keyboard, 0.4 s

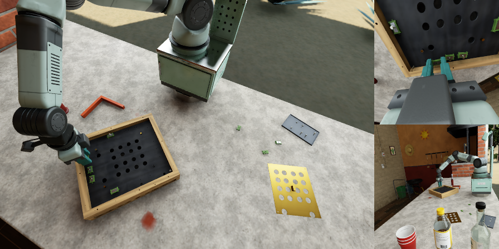R -313 568 219, 0 100 0, 44 0 -90, 22. Camera 644, 5 84 54, 100 -6 0

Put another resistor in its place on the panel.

> a2 f9 s2 x6
